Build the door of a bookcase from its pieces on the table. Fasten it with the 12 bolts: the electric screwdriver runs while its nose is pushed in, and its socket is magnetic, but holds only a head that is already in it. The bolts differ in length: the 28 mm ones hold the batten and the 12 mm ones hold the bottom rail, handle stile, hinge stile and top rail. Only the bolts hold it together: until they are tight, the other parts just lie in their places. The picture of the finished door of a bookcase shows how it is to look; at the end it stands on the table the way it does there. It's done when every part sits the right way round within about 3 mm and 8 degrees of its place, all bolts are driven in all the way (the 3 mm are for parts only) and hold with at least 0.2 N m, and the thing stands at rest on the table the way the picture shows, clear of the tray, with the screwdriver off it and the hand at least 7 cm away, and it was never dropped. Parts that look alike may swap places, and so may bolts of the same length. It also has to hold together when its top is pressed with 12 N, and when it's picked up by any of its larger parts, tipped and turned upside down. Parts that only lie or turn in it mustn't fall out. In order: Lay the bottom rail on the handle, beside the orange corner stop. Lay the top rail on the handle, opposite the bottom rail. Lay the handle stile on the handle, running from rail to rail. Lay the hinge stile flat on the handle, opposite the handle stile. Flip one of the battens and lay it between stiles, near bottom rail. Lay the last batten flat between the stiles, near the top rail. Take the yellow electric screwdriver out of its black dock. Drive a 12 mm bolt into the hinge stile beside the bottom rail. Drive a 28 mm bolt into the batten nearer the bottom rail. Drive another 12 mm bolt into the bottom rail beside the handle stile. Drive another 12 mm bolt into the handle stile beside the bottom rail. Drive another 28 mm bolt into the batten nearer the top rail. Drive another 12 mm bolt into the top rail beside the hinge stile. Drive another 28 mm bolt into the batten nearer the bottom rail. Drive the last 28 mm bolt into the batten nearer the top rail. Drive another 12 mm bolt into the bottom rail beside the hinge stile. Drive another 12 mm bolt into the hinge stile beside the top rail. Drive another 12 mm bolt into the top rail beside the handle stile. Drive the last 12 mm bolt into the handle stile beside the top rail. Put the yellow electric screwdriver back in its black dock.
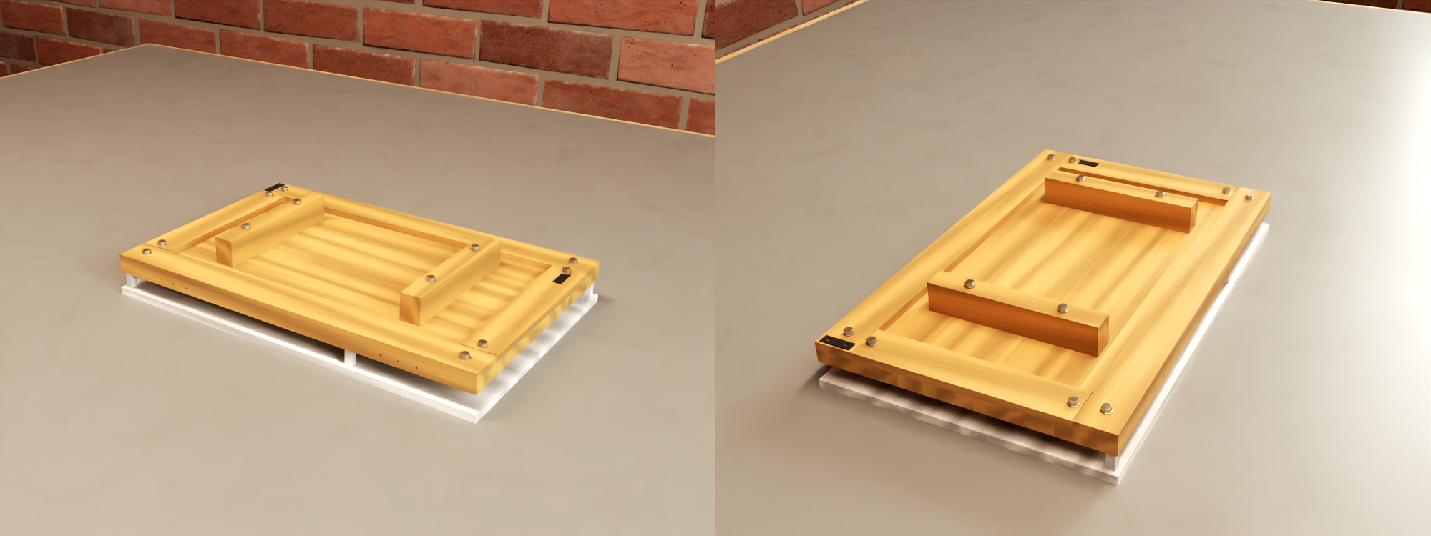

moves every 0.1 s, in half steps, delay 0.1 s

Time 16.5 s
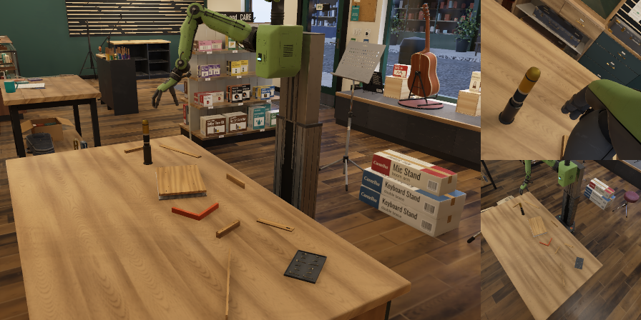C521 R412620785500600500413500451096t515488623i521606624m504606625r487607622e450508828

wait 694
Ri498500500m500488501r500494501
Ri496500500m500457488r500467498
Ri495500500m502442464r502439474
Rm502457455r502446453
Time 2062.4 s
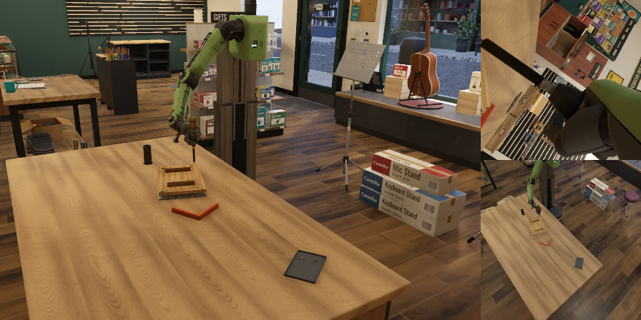C521 R449643703490504401599503490000t535565602i520539566m506538566r490536559e439592809

hold
hold
Rm499508494
hold
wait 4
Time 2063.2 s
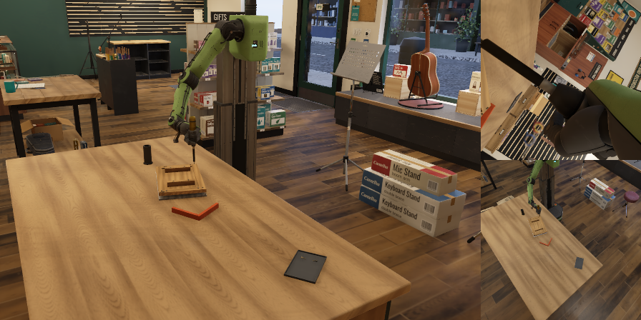C521 R449643703490504401599503490000t535565602i520539566m505538566r490536559e439592809

Rr499508495
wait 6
Rr500508494
Rm500508495
hold
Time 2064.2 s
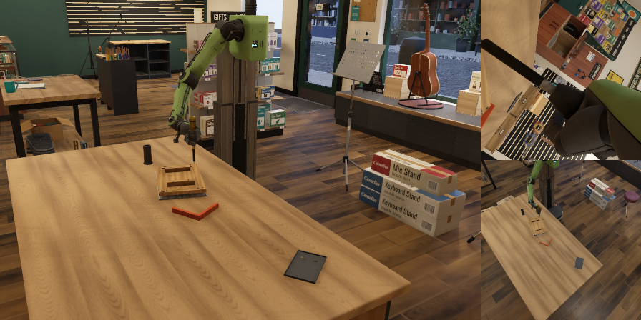C521 R449643703490504401599503490000t535565602i520539566m505538566r490536560e439592809

hold
hold
hold
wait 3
Rm501508494
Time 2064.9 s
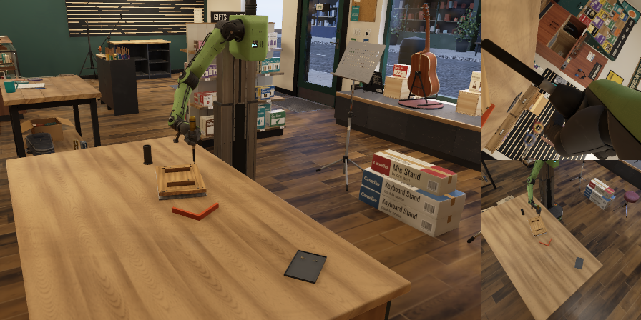C521 R449643703490504401599503490000t535565602i520539566m506538566r491536560e439592809

hold
hold
Rm500508494r499508494
hold
hold
hold
Rm499508494
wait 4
Ri500508491
hold
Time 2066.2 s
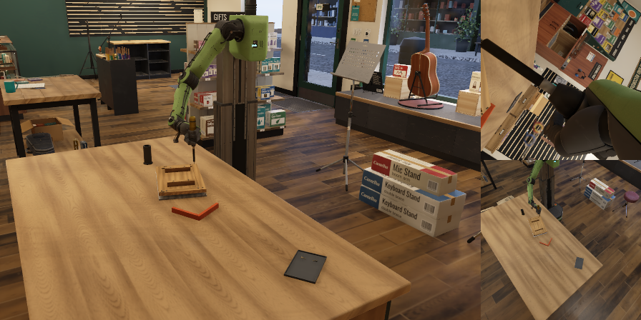C521 R449643703490504401599503490000t535565602i520539566m505538566r490536560e439592809

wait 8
Ri501508491m501508494
hold
hold
hold
hold
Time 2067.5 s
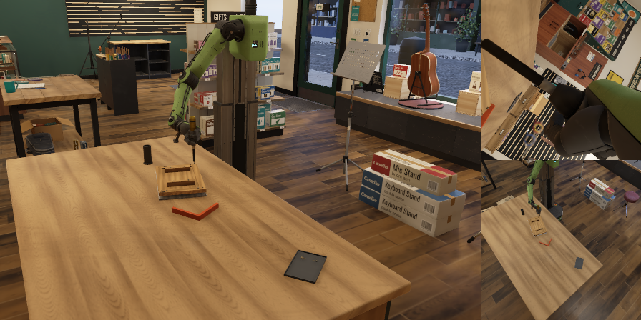C521 R449643703490504401599503490000t535565602i520539566m506538566r490536560e439592809

hold
Rm499508494
hold
Rr499507494
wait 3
Ri501508492
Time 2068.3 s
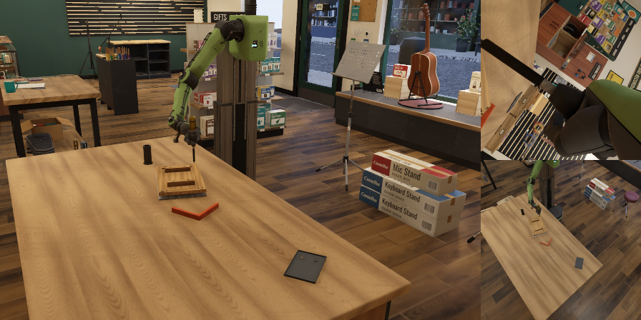C521 R449643703490504401599503490000t535565602i520539566m505538566r490536560e439592809

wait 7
Rm500508495
hold
hold
hold
hold
hold
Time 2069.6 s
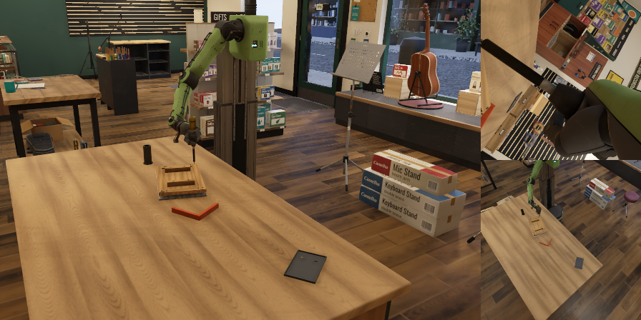C521 R449643703490504401599503490000t535565602i520539566m505538566r490536560e439592809

hold
Ri501508491m501508494
hold
hold
Rm500508494
hold
Rr500508494
hold
hold
Rm499508494
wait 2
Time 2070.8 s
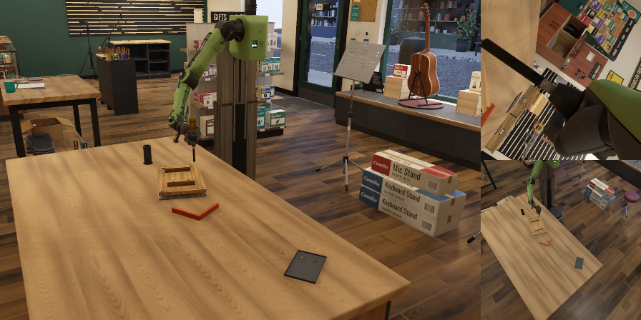C521 R449643703490504401599503490000t535565602i520539566m505538566r491536559e439592809

hold
hold
Rr499508494
hold
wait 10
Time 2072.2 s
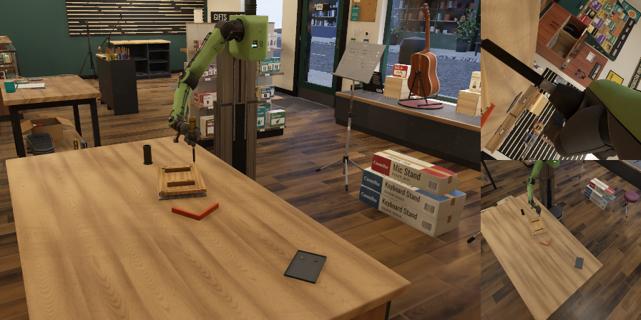C521 R449643703490504401599503490000t535565602i520539566m505538566r490536559e439592809

hold
Rr499508494
hold
hold
Rm500508495
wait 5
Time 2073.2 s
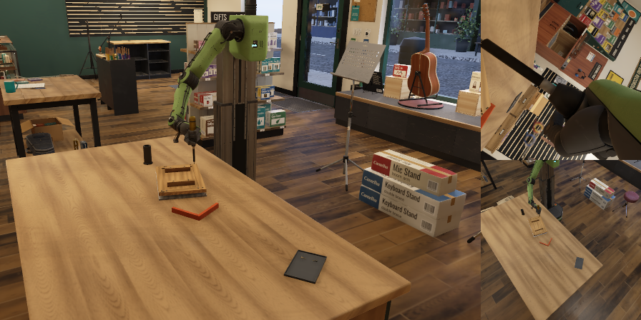C521 R449643703490504401599503490000t535565602i520539566m505538566r490536559e439592809

hold
Ri500508491
hold
hold
hold
Rm501508494
Ri501508491
hold
Rm500508494
hold
hold
hold
Rm499508494
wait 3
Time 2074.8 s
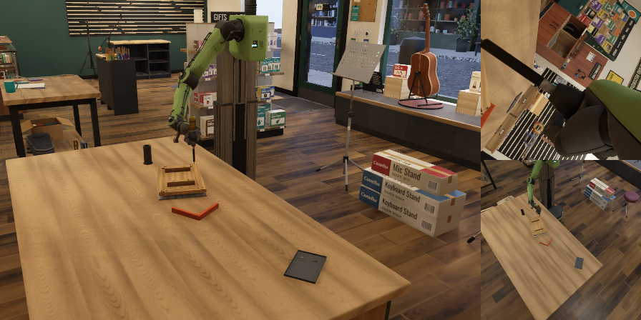C521 R449643703490504401599503490000t535565602i520539566m505538566r490536559e439592809

hold
hold
hold
hold
hold
hold
Rm500508494
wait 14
Ri501508491m501508495
hold
hold
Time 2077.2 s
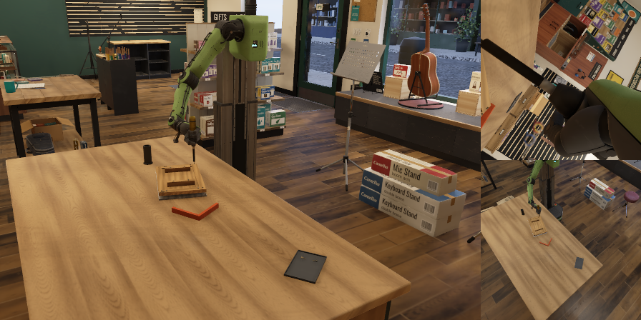C521 R449643703490504401599503490000t535565602i520539566m506538566r490536559e439592809

hold
hold
Rm499508494
Rr500508495
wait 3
Rr499508494
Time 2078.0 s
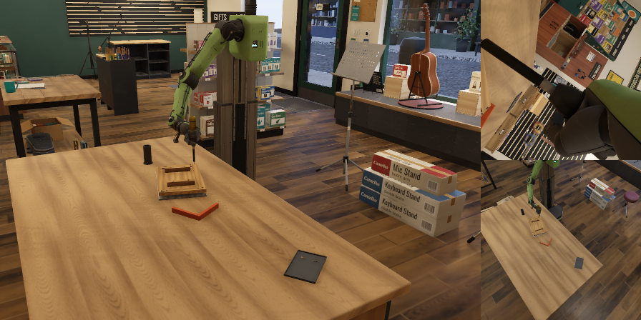C521 R449643703490504401599503490000t535565602i520539566m505538566r490536560e439592809

hold
hold
hold
hold
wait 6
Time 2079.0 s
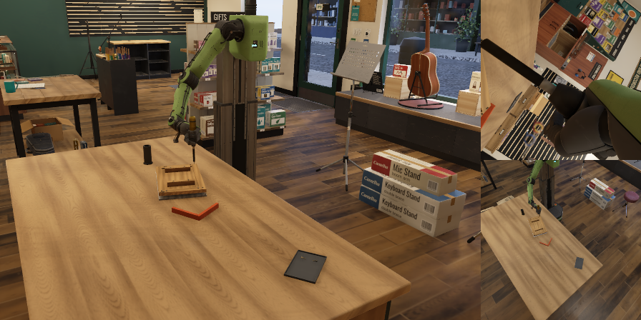C521 R449643703490504401599503490000t535565602i520539566m505538566r490536560e439592809

hold
hold
hold
hold
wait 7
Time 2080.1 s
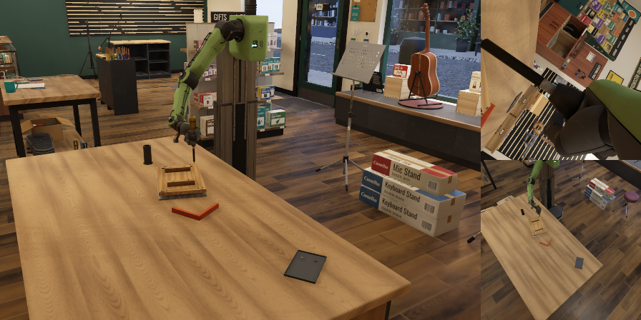C521 R449643703490504401599503490000t535565602i520539566m506538566r490536560e439592809

hold
hold
Rm501508494
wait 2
Rm500508494
Rr499507493
hold
Ri501508492
Rm499508494
Rr499508494
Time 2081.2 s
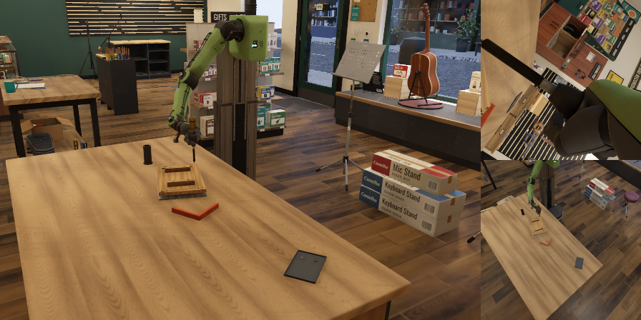C521 R449643703490504401599503490000t535565602i520539566m506538566r490535559e439592809

hold
hold
hold
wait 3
Rm500508495
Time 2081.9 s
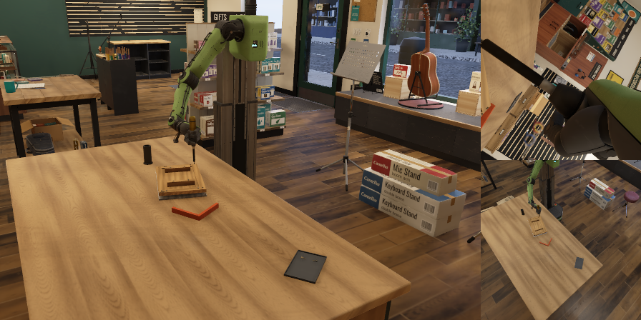C521 R449643703490504401599503490000t535565602i520539566m505538566r490536559e439592809

R501500502r499508495
R500504511500498500500
R501508517
R501508519500496500500
R502504514
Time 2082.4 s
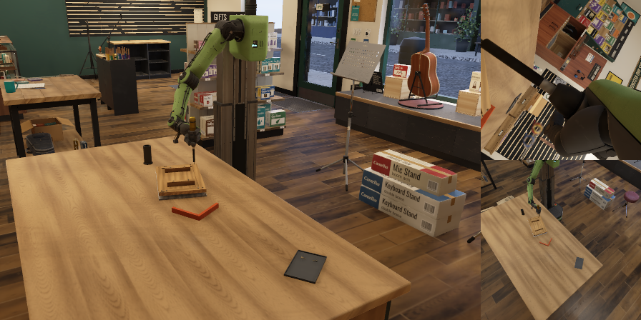C521 R449644704491504400600503491000t535565602i520539566m505538566r490536560e439593809

Rm500508494
Ri500508491
hold
Rr500508494
R501498502
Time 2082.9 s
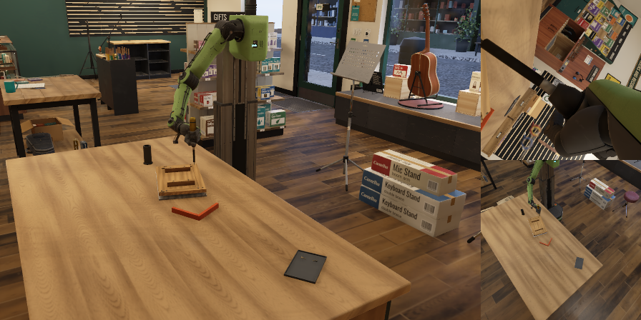C521 R449645706492503400600503492000t535565602i520539566m505538566r490536560e439593810

hold
hold
Ri501508491
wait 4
Rr499507493
hold
hold
Rm500508494
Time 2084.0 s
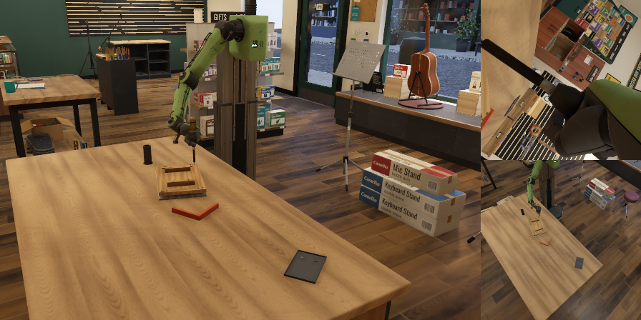C521 R449645706492503400600503492000t535565602i520539566m506538566r490536559e439593810

hold
hold
Rr499508494
hold
hold
hold
hold
Ri501508491
hold
hold
hold
hold
hold
hold
Rr500508495
hold
hold
hold
hold
Rr499508494
hold
hold
hold
hold
hold
hold
Rm499508494
hold
hold
hold
hold
hold
Rm500508494
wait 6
Rm500508494
hold
hold
hold
hold
Rm501508495
hold
hold
Rm500508494
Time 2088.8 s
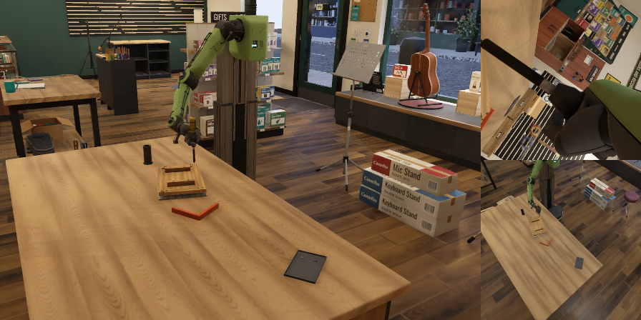C521 R449645706492503400600503492000t535565602i520539566m506538566r490536560e439593810

hold
hold
Ri501508492
Rm499508494
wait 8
R501500502
Rm500508494
R501500502
Ri500508491
R501500502
hold
R500500500
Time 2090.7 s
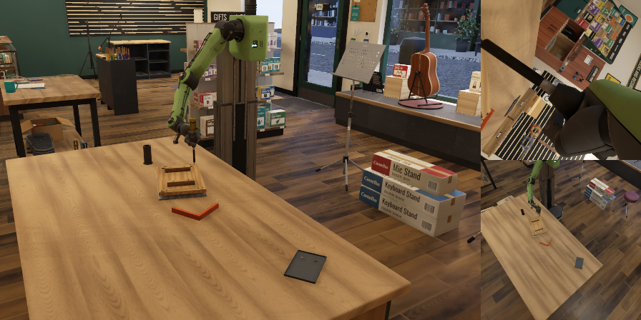C521 R449645706492503400600503492000t535565602i520539566m505538566r490536560e439593810

R500500500i501508491
hold
R500500500
R500500500
Rr499507493
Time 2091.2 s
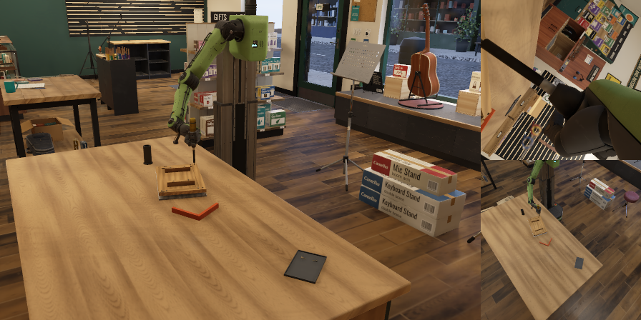C521 R449645706491503400600503492000t535565602i520539566m505538566r490536560e439593810

R500500500500500500500
hold
R501500502
hold
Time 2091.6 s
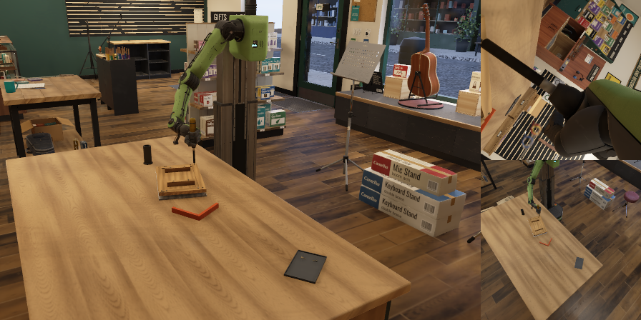C521 R449646706491503400600503491000t535565602i520539566m505538566r490536559e440594810

Rr499508494
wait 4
R500502500502502499500
R500504500
R500504500
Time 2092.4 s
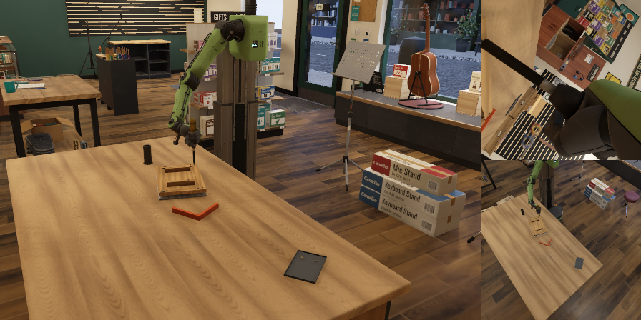C521 R449646706491503400600503491000t535565602i520539566m505538566r490536559e440594810

R500504500500502500500
R499504498
R499504498502502499500
R499506498502502499500
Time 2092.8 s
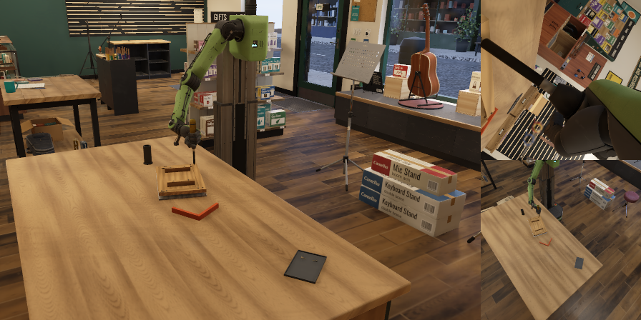C521 R449647706489503401599503490000t535565602i520539566m505538566r490536559e441594809

R499506498500502500500
R500506500r500508494
R500506500
hold
